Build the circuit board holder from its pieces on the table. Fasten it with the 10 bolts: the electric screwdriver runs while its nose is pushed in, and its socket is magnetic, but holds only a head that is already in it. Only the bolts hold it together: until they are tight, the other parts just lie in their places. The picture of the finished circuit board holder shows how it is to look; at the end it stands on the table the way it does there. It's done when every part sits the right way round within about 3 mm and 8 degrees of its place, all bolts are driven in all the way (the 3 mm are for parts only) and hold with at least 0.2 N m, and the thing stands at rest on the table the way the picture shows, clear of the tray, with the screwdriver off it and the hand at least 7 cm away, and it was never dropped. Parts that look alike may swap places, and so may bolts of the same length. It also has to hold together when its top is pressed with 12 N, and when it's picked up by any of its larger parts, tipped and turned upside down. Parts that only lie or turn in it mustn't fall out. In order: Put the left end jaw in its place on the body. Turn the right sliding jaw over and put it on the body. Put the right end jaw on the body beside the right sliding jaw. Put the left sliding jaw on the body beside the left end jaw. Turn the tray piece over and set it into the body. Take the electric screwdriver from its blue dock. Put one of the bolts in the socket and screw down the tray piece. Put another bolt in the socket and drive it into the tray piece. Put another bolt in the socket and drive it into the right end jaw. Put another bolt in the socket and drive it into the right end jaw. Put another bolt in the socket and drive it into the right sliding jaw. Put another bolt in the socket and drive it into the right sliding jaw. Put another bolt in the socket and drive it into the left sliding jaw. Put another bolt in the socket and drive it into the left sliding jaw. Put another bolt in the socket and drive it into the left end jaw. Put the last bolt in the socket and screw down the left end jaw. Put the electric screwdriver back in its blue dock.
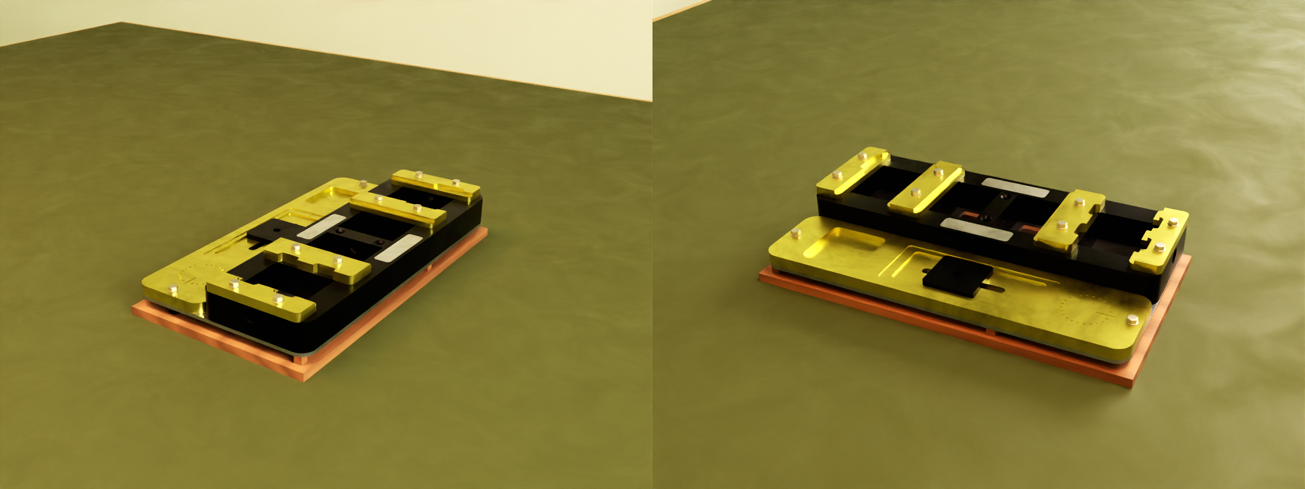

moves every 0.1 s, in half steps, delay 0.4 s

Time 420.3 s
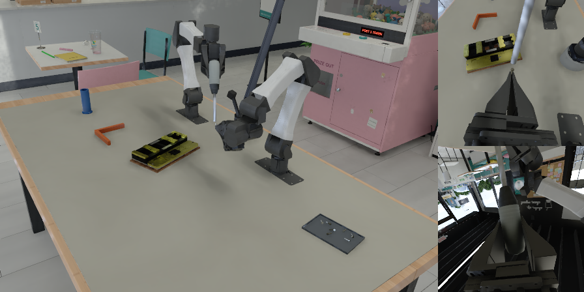C527 R499602585509503401600498509037 L502640563439547563578521560002

hold
L496486502
R499422504 L499486504502500504500
R498430503475500490500 L498482506504502505500
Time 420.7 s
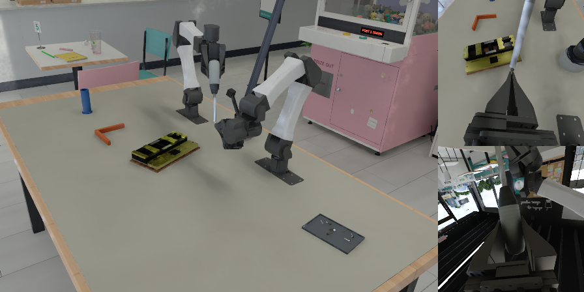C527 R499602585509503401600498509037 L501638565439547564578521559002

R497440500480500493500 L498478506505502506500
R500450500485500494500 L497474508507502507500
R503460500486500495500 L497470508509502509500
R501462498 L497468508
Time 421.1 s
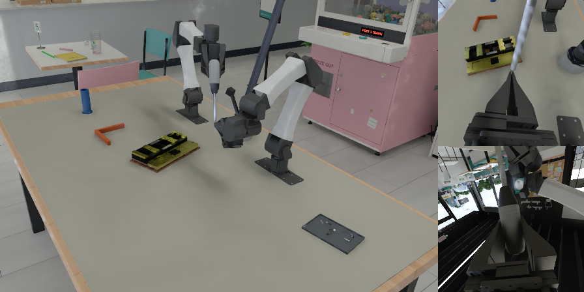C527 R499602585509503400600498509037 L501638565439547564578521559002

hold
R500462497489500495500
hold
hold
hold
hold
R501462498
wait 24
L498470506
R500464497488500496500 L498472503
R498466499 L497474498507500507500
R498468499 L497474498
R496470499490502497500 L497474498507500507500
hold
hold
